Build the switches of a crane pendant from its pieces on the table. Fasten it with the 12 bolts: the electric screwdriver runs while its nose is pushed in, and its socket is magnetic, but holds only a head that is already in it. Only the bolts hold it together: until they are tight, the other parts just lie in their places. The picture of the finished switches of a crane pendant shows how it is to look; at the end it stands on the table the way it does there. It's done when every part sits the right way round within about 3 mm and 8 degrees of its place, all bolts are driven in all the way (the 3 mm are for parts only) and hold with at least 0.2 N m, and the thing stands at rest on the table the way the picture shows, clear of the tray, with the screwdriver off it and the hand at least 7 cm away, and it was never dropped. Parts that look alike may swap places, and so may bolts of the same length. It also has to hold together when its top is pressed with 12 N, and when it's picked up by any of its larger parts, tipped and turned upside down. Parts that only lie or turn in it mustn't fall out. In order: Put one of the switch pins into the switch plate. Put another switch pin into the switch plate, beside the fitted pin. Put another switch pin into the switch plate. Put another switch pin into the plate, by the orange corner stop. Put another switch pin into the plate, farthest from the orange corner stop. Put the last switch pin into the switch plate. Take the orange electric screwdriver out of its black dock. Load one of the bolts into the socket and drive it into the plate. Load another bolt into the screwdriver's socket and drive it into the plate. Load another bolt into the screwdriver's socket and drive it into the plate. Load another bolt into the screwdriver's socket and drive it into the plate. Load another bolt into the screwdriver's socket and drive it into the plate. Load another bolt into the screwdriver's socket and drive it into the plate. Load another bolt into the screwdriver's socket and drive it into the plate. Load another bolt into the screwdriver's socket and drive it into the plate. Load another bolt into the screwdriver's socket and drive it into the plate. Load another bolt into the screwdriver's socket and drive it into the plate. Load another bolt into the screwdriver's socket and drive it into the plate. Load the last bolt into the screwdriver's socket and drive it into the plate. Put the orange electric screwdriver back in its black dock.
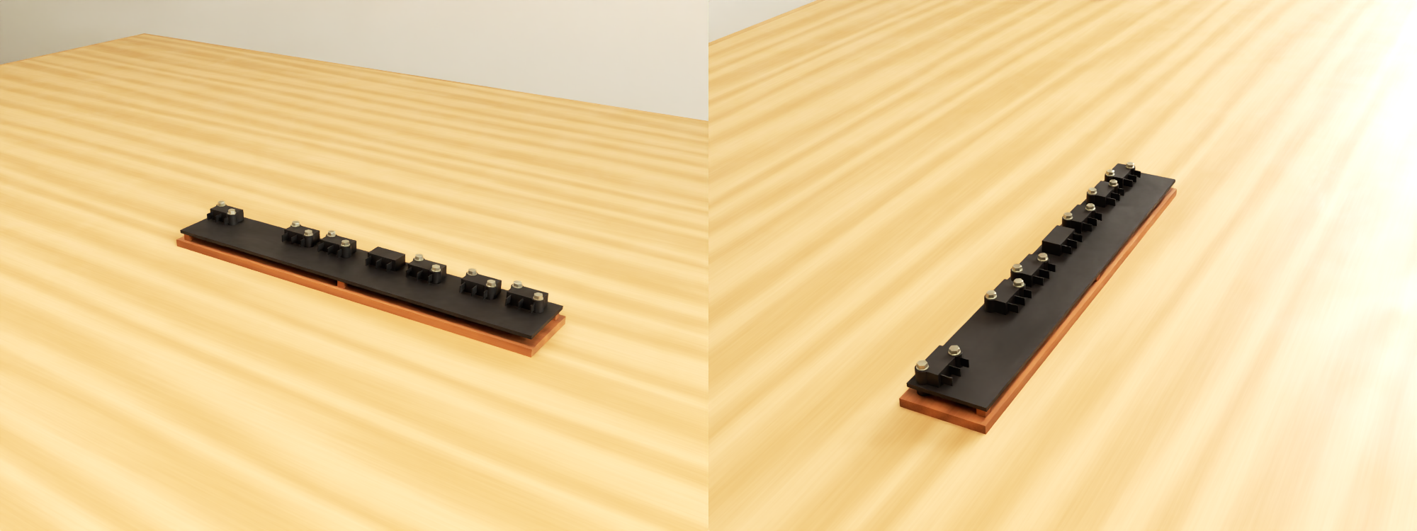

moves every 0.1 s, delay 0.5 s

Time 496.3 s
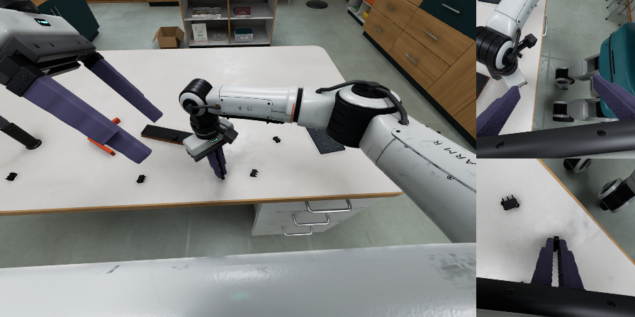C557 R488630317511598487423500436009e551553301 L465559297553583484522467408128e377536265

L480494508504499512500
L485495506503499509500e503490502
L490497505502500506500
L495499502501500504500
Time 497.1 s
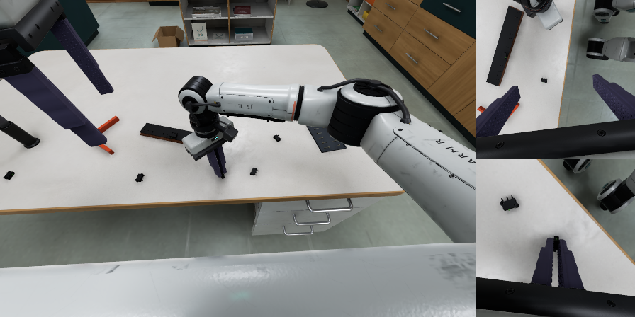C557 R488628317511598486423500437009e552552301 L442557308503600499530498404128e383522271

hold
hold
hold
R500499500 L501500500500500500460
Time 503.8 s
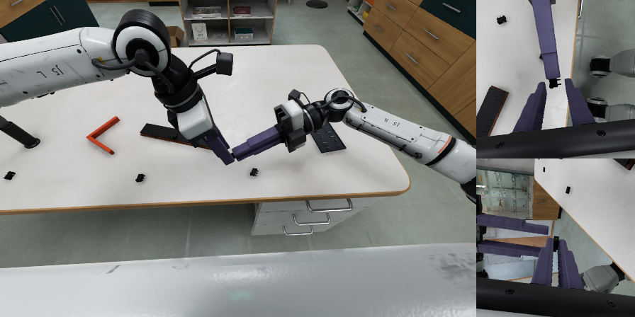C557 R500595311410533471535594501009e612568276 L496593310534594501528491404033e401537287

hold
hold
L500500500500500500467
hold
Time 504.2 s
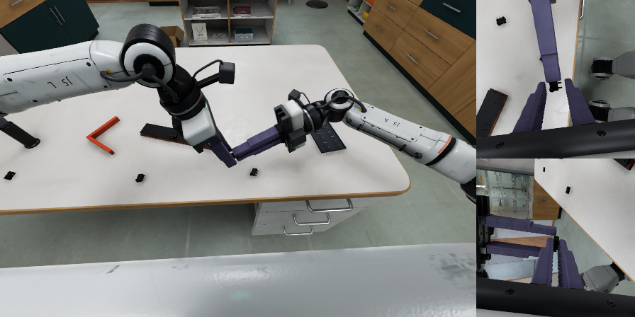C557 R500595311410533471535594501009e612568276 L497596310536593502527492404033e401539287

hold
hold
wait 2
L500500500
hold
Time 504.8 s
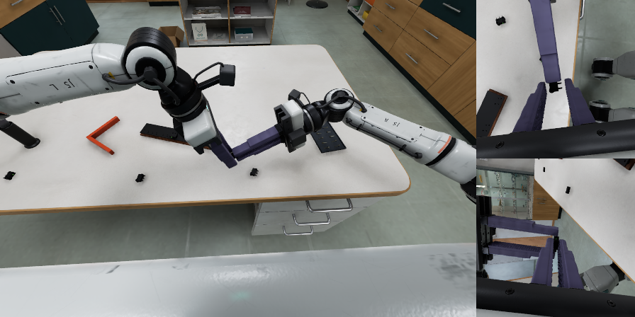C557 R500595311410533471535594501009e612568276 L497597310536593502528492404033e401539287

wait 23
R500500500500500500514
R500500500500500500513
hold
hold
hold
hold
R501500500 L500499500
R503499501 L499497500
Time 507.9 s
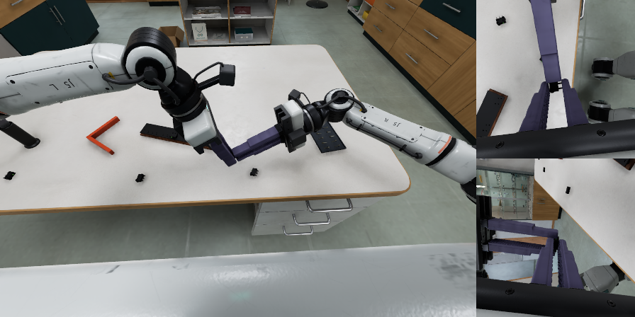C557 R500595311410533471535594501009e612568276 L497597310536593502528492404023e401539287

R507497502 L497494501500499500500
R513494504 L495493501499498500500
R520495504501500498500 L493496505496491501500
R527498502503500493500 L489503512492480503500
R534501499505501487500 L485510518489469504500
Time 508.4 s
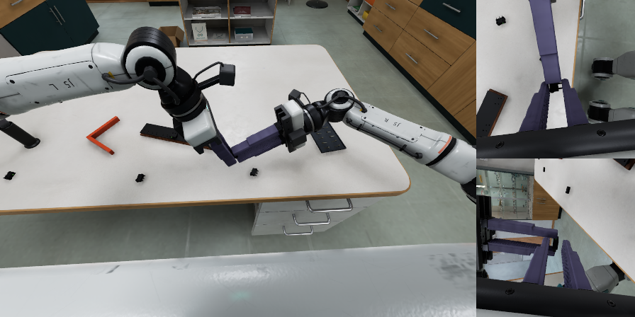C557 R501595311410533471535594501022e612568276 L497596310536593502528492404022e401539287

R543503496508502481500 L481514523487460505500
R551502495510502478500 L479516526487456506500
R557501496510501476500 L478516526488454506500e505498503
R559502497510501475500 L478516526489453506500
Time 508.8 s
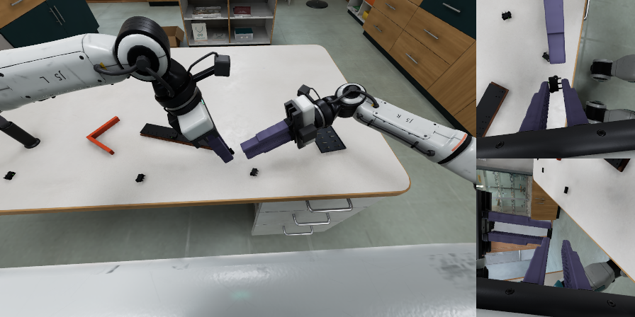C557 R508593313411536472537593502022e614566274 L494595312534594502538488408022e400538287

R559502497510501475500 L478517526490453506500
R557502496509501476500 L478517526491453506500
R553501496508501478500 L479515526492453506500
R542500497507501482500 L479515527493452507500
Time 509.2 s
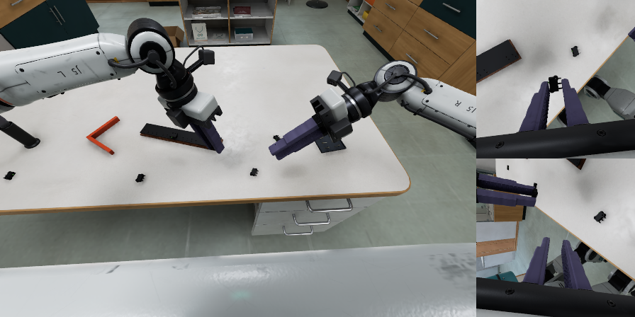C557 R528594311425563481562577512022e625554267 L486601322526597501584478450022e402538288

R525499499504501489500 L478516527495452507500
R512500500501500494500 L477515527497453507500
L478515526498455506500
L482515522499462505500
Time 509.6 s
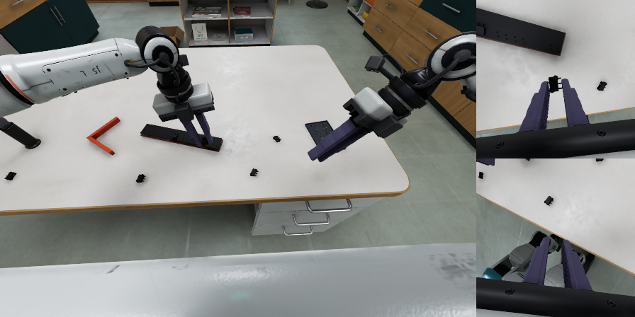C557 R553595309453588493586547519022e632544257 L477609333516599501596484522022e405539289

R500500500500500500500 L488516514499474504500e511502505
Re501499499 L493516508500485503500
L497515504e504507501
L499513501501499500500
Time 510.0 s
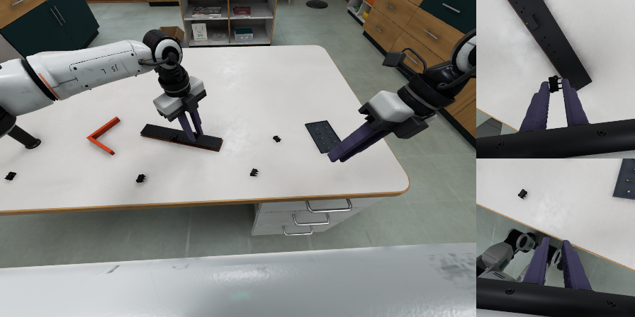C557 R563595309467594499592533520022e635541253 L468615344507600500565495576022e410541292

L500511500
L501504501500500500500
hold
hold
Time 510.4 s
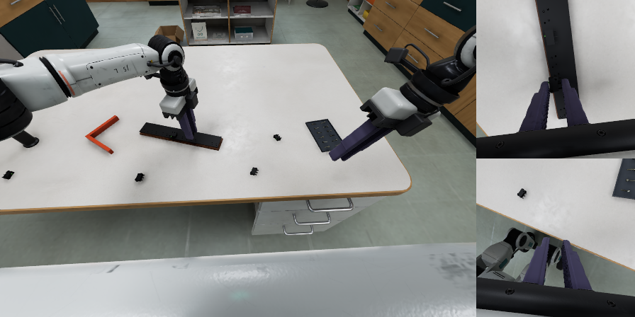C556 R562591314467594499592532521022e633538259 L461619355500600500526500597022e414539298

hold
hold
hold
hold
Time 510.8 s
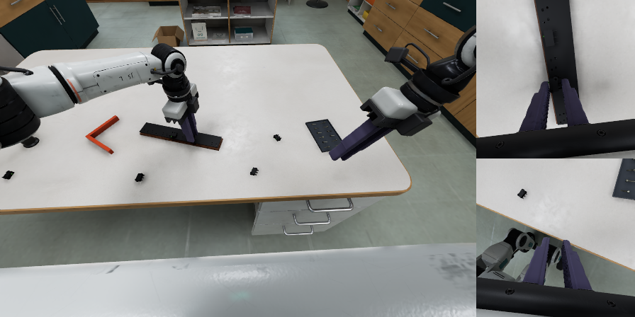C556 R562592313467594498592532521022e633538259 L461623356500600501525499597022e415542298

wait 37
L500501500
L501503500500499499500
L503505501
L503506502
L502505502
L501504501500499500500
L500503500
L500503500
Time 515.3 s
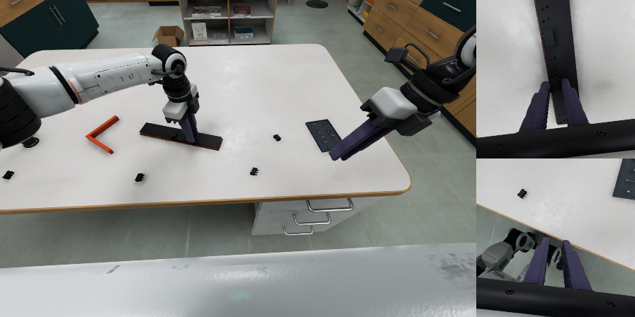C556 R562592314467594498592532521022e633538259 L461623356501600500525499597022e415542298

L500503500
hold
L500502500
hold
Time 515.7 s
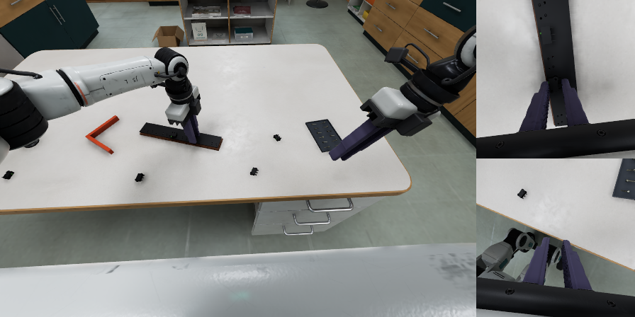C556 R562592313467594498592532521022e633538259 L462626356501600500524500597022e416543298

hold
hold
hold
hold
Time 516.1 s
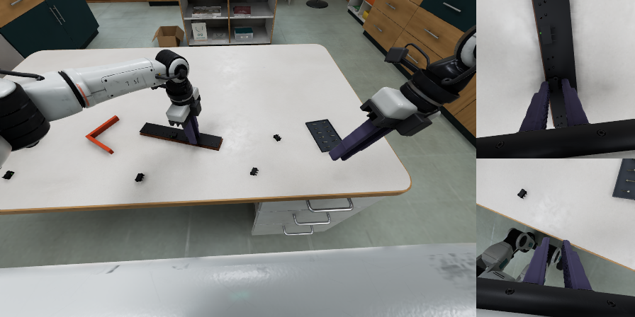C556 R562592313467594498592532521022e633538259 L462626356501600500524499597022e416544298

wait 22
L500502500499500499514
L500502500499500499509
L500502499500500500500
hold
hold
hold
hold
L500498501
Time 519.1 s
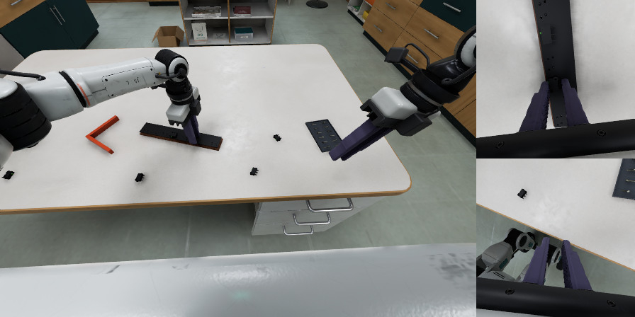C556 R562592314467594498592532521022e633538259 L462626356501600500523500597022e417544298

L500494501
L500486500500501500505
L498482498500503500500
L492485493500508500500
L485490486500516500500
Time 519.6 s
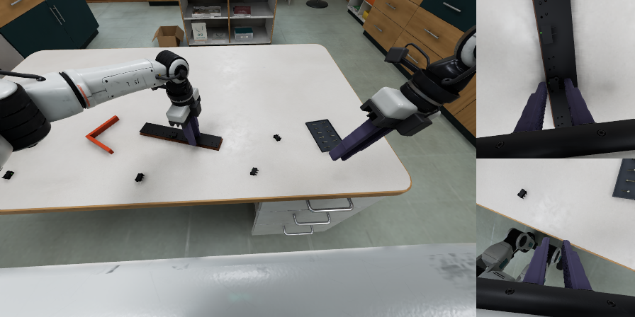C556 R562592313467594498592532521022e633538259 L462627356501600500524500597031e416544298

L475495476500526500497
L467498469500533500500
L463499466500536500500
L462500466500537500507
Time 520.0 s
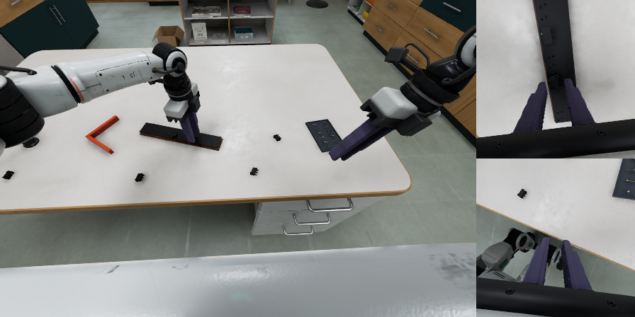C556 R562592313467594498592532521022e633538259 L462623356501600500525500597031e415541298

L462500465499538500500
L462499465499538501500
L463498465499537501500e468492465
L465499467499534500500
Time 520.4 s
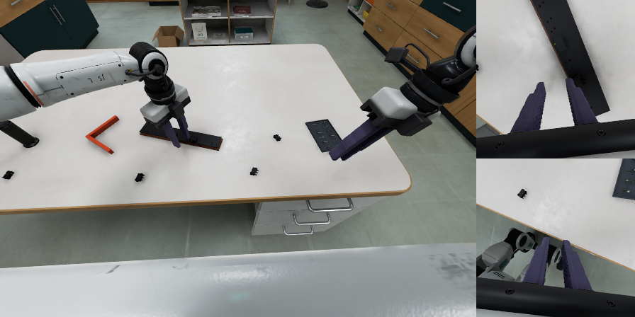C556 R562592313467594498592533521022e633538259 L451619346501600500558499581036e401539292

L473502474499527500500
L481506483499519500500
L490511492499510500500
L497515497
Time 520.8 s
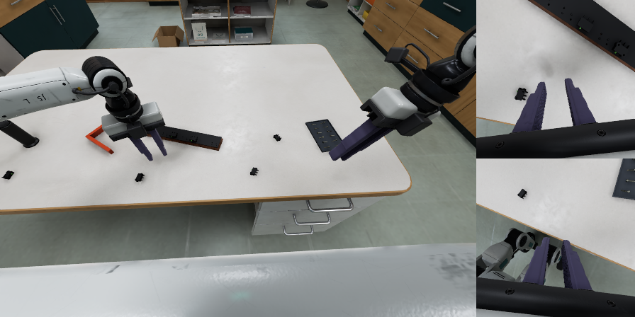C556 R562592313467594498592533521022e633538259 L434618331501600501593499536033e383538277

L499512500
L500507501500500501500
hold
hold
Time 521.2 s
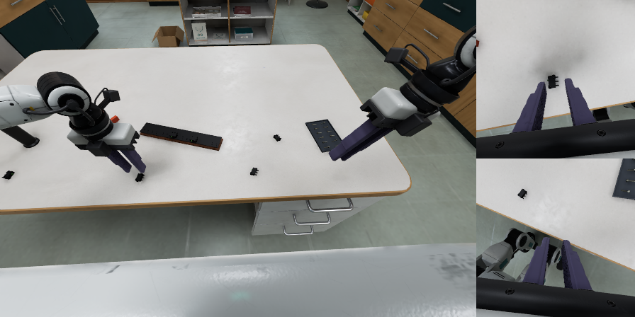C556 R562592314467594498592532521022e633538259 L422619320501600500600499495033e373536264

hold
hold
hold
hold
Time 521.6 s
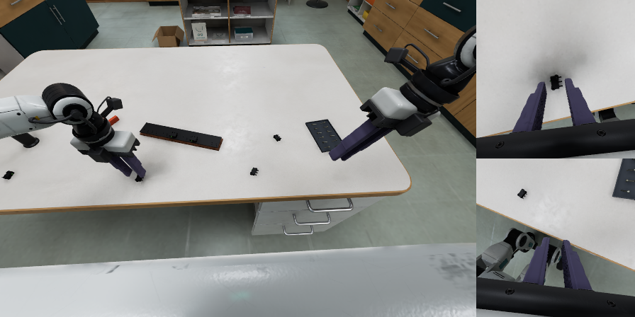C556 R562592313467594498592532521022e633538259 L421624319500600500600500492033e374538264

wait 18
L500502500
L500504500
L500507499
L500510499
L500511500
L500510501
L500506500
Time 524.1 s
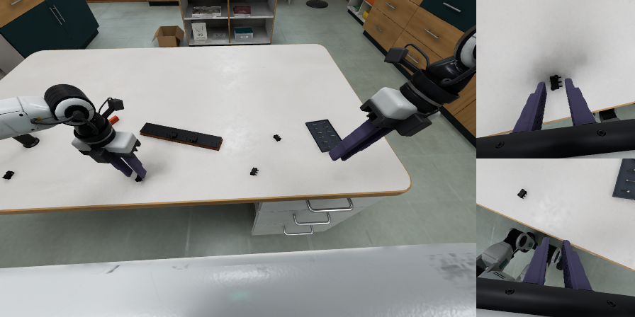C556 R562592313467594498592532521022e633538259 L421625319500600500600500492033e374538265

L500503500
hold
L500500500
L500500500500500500467
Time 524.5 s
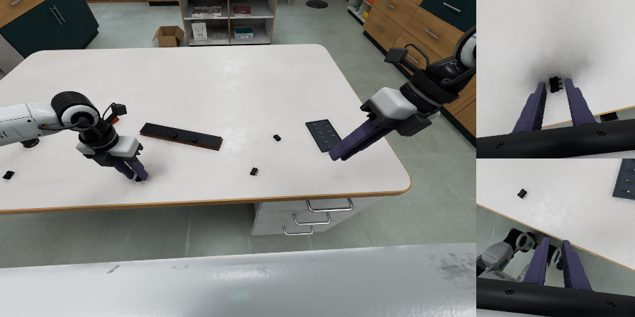C556 R562592314467594498592532521022e633538259 L421629319500600500600500492033e374540265

hold
hold
hold
hold
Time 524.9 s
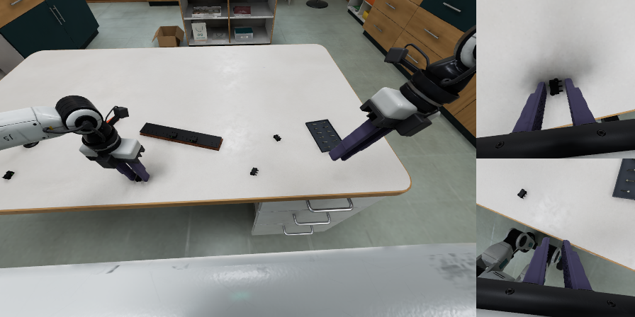C556 R562592314467594498592532521022e633538259 L421630319500600500600500492033e374540265

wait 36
L500499500
L500497500
L500495500
L500489500
L500484501500499500500
L505484506500493500500
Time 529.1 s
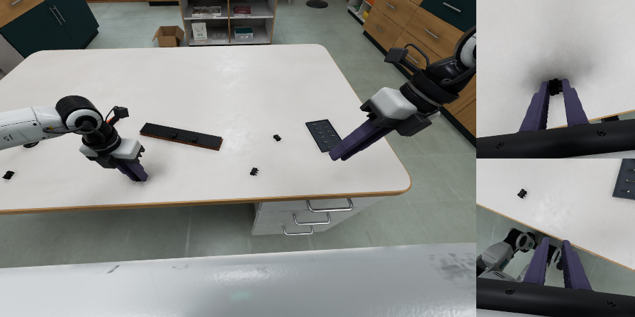C556 R562592313467594498592532521022e633538259 L421630319500600500600500492023e374540265

L511487514500486500500
L519491525500476500500e517496525
L525493534500467500500
L529495538500463500500
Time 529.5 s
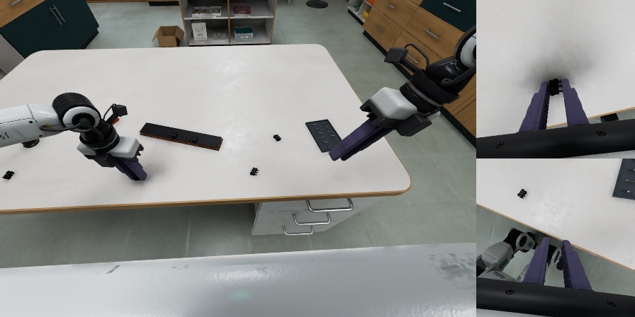C556 R562592314467594498592532521022e633538259 L421628319500600500600500492023e374539265

L531496539500461500500
L530495540501461500500
L529495539501461500500
L528495537501462500500
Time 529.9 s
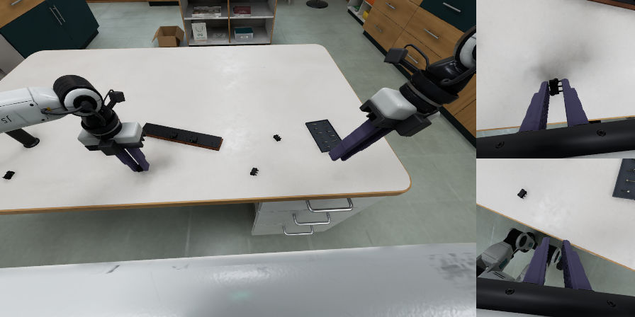C556 R562592314467594498592532521022e633538259 L426622325500600500599500514023e378538270

L526497534501464501500
L520501527501473501500
L513506518501483500500
L505512509502491500500
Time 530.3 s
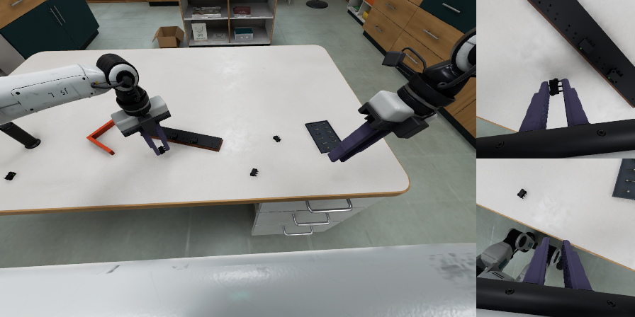C557 R563595308467595499592532520022e634540253 L441623338501600499575500566023e394542282

L501516503
L499513500
L500506500
L500502500
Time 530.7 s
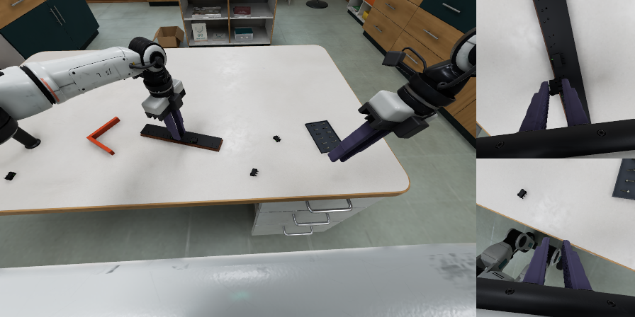C557 R563595309467595499592532520022e634540253 L453622352500600499533501595023e411543292

hold
hold
hold
hold
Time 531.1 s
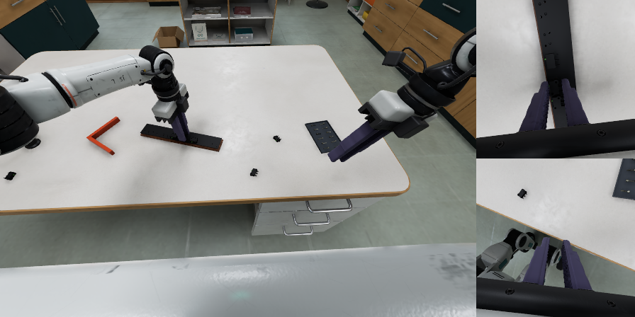C557 R563595309467594499592532520022e635540253 L454627355500600500525499597023e414546293

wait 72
L500501500
L500503500500500499500
L500503500501500499500
L500503500
hold
L500502500
L500503500
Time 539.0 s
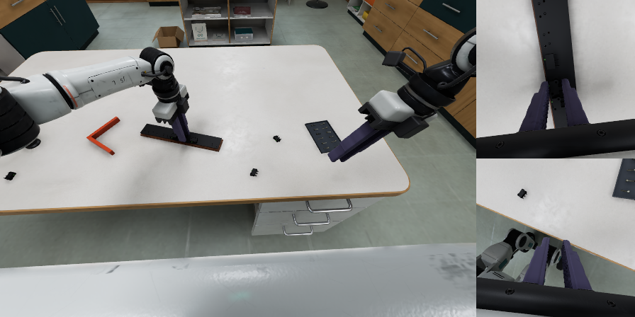C557 R563595309467594499592532520022e634540253 L454628355500600501525499597023e414546293

L500504500
hold
L500503500
hold
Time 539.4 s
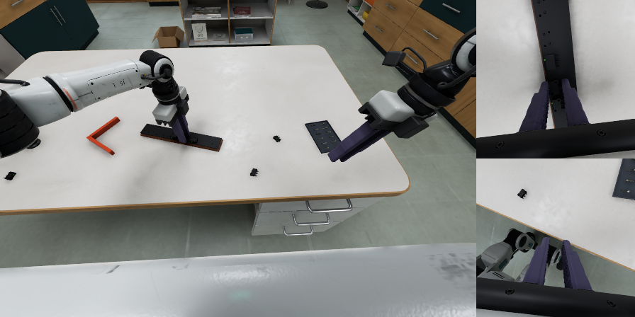C557 R563595309467594499592532520022e635540253 L454629355501600501525498597023e413547292

hold
hold
hold
hold
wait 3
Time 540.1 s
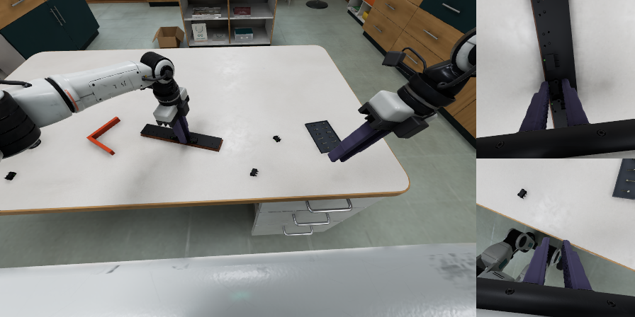C557 R563595309467594499592532520022e634540253 L454630355501600502525498597023e413547293

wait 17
L500503499500500500515
L500503499500500500509
hold
L500502500
hold
hold
hold
L500499500
L500496500
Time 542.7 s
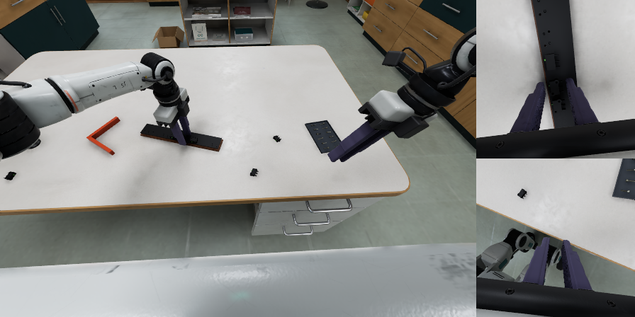C557 R563595309467594499592532520022e634540253 L454630355501600502525498597038e413547292

L500490500500500500505
L500483499
L507483495500506500500
L517489490500514500497e501491502
L529494484500523500500
L540497479499531500500
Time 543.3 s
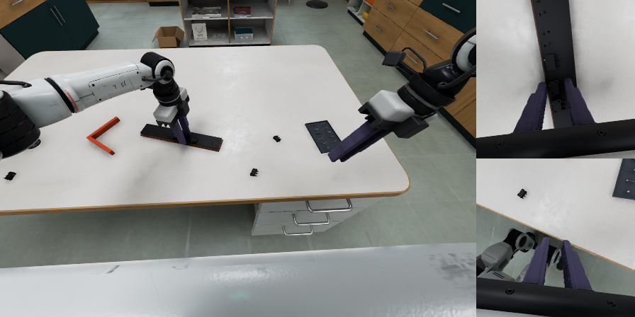C557 R563595309467594499592532520022e634540253 L454630355501600502525498597032e413547292

L544498475499535501507
L545497474500536501500
L545497474500537500500
L546499475499537500500
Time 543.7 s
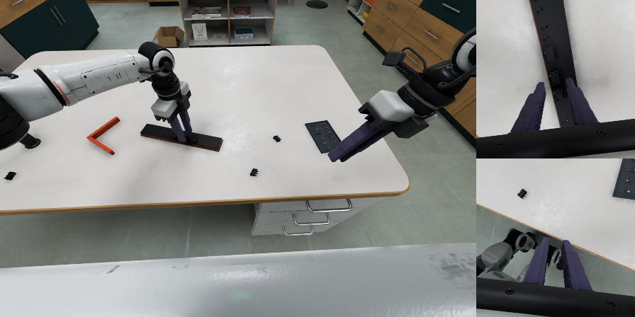C557 R563595309467594499592532520022e635540253 L458623352501600502535498594037e412543292

L546500475499536500500
L546499474500536500500
L545499474500537500500
L545499475500537500500
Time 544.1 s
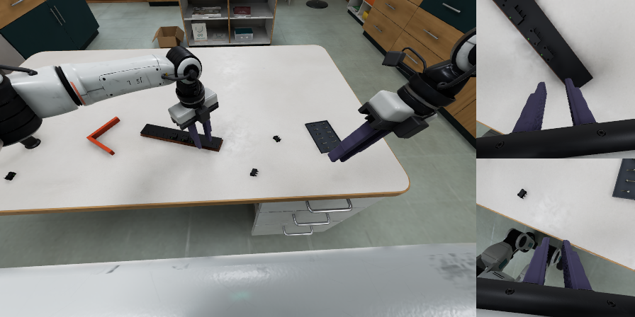C557 R563595309467594499592532520022e634540253 L473622343501600501572499570033e418543295

L540501478499531500500
L531503484499524500500
L520508490500515499500
L509513496500507499500
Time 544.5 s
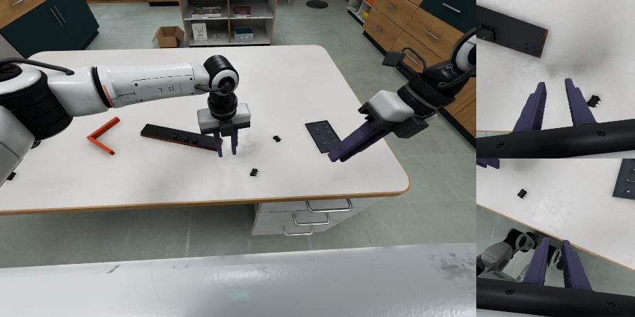C557 R563595309467594499592532520022e634540253 L496622330500600500599500513034e429543297

L503513499
L501509500
L500505500
L500502500
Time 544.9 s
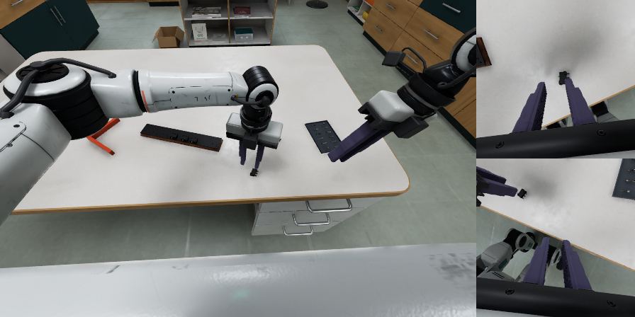C557 R563595309467594499592532520022e634540253 L513622321499600500594500466034e443543298

hold
hold
hold
hold
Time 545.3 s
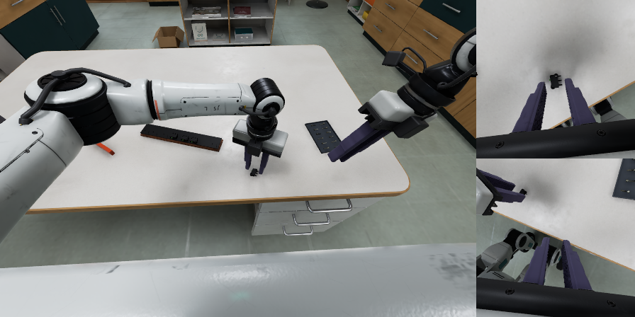C557 R563595309467594499592532520022e635540253 L515627320500600499592500460034e445546298

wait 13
L500501500
L500502500
L500506500
L500509500
L500511500
L501511500
L501508500
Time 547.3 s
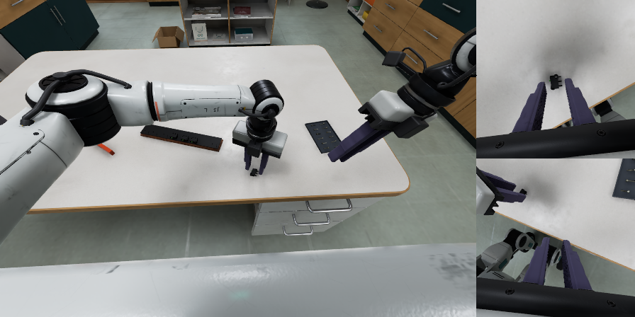C557 R563595309467594499592532520022e634540253 L515628320500600500592500460034e445546298

L500504501
hold
hold
L500500500500500500467
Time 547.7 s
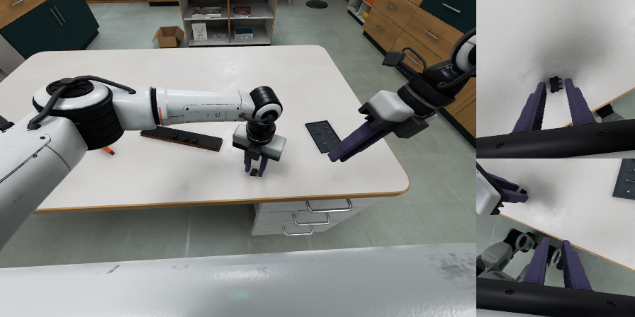C557 R563595309467594499592532520022e634540253 L515632320500600499592500460034e446548297

hold
hold
hold
hold
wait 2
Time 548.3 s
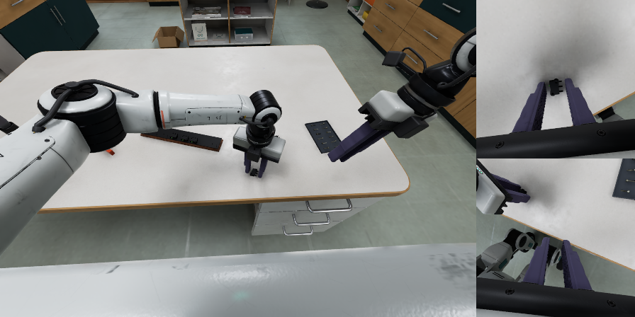C557 R563595309467594499592532520022e634540253 L516633320500600500592500460034e446549297

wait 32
L500498500
L500495500
L499490500
L499484500
L493483503500496500500
L484488506500490500500
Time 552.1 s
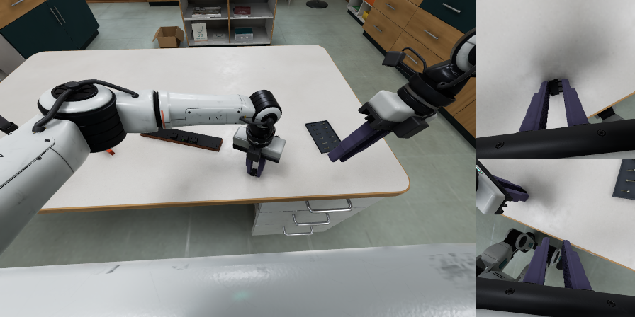C557 R563595309467594499592532520022e634540253 L516633320500600500592500460023e446549297

L472493513500483500500
L461495519499477500500
L455496523499473500500
L454497524500472501500
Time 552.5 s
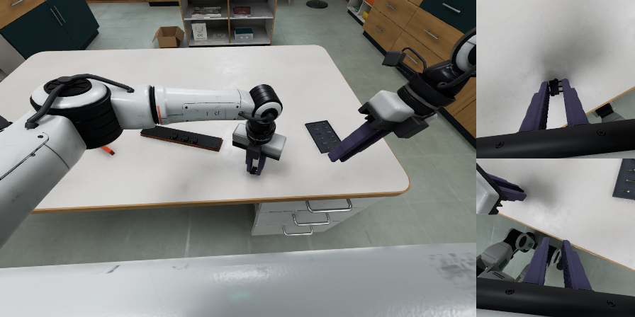C557 R563595309467594499592532520022e634540253 L515629320501600500592499460023e445547298

L454498523500471501500
L454498522500471500500
L453497521500472500500
L453497522500472501500
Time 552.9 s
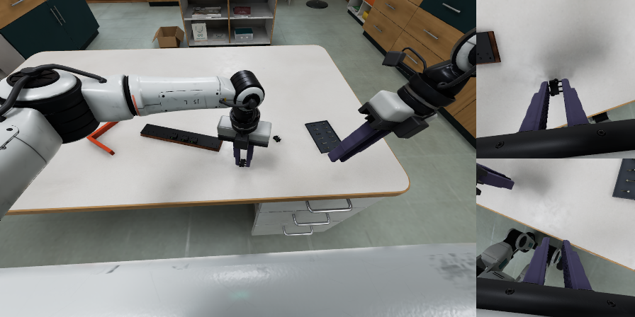C557 R563595309467594499592532520022e634540253 L504625325501600500599499484023e435545298

L453497522500472501500
L453497522500472501500
L453496523500472500500
L453496523501472500500
